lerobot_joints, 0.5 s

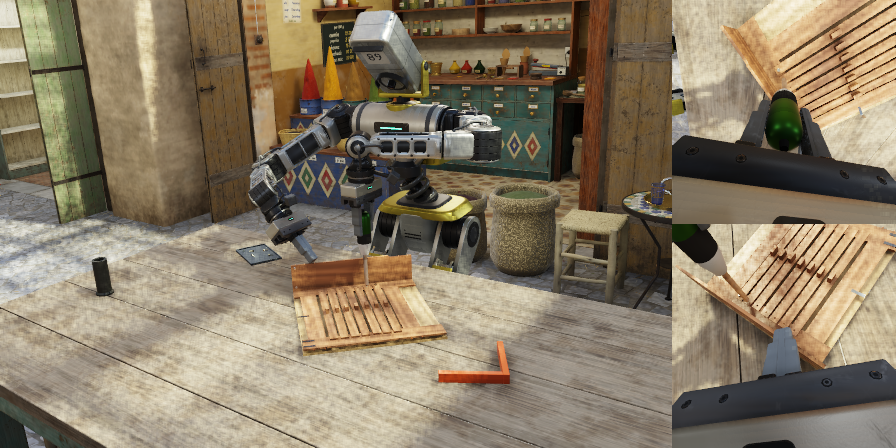R joints 65 21 -69 70 -80 63 -55, 534 18 102, 0 71 -71, 100 0 0, 0. L joints 93 35 -90 96 93 -92 -28, 462 133 174, 1 1 -100, 100 0 1, 36. Torso joints 363. Base. Camera 1705 1019 677, -75 -59 -30, -60 80 -6
{"right_j1.pos": 65.5, "right_j2.pos": 21.3, "right_j3.pos": -68.6, "right_j4.pos": 69.5, "right_j5.pos": -80.2, "right_j6.pos": 63.0, "right_j7.pos": -54.7, "right_grip.pos": 0, "left_j1.pos": 93.3, "left_j2.pos": 34.8, "left_j3.pos": -89.8, "left_j4.pos": 96.2, "left_j5.pos": 92.6, "left_j6.pos": -91.9, "left_j7.pos": -28.4, "left_grip.pos": 32, "t1.pos": 363.5, "forward.pos": 0.0, "left.pos": 0.0, "turn_left.pos": 0.0}

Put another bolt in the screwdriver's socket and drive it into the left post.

{"right_j1.pos": 65.5, "right_j2.pos": 21.3, "right_j3.pos": -68.6, "right_j4.pos": 69.4, "right_j5.pos": -80.2, "right_j6.pos": 63.0, "right_j7.pos": -54.7, "right_grip.pos": 0, "left_j1.pos": 92.9, "left_j2.pos": 35.0, "left_j3.pos": -89.8, "left_j4.pos": 96.2, "left_j5.pos": 92.6, "left_j6.pos": -91.4, "left_j7.pos": -28.6, "left_grip.pos": 23, "t1.pos": 363.4, "forward.pos": 0.0, "left.pos": 0.0, "turn_left.pos": 0.0}
